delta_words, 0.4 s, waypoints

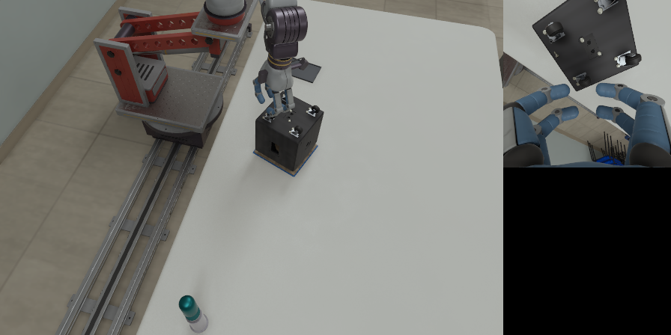R 54 763 696, -9 99 -6, 48 0 -88, 34, tips 18 -30 131, 18 20 130, -18 20 130, -18 -21 131. Base. Camera 1001, 0 84 54, 100 0 0

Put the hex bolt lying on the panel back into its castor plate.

R right 8 down 2 away 6 tipnear 4 cw 30 tipright 1 close 18t500512500i500492500m500492500r500510500 B500500500
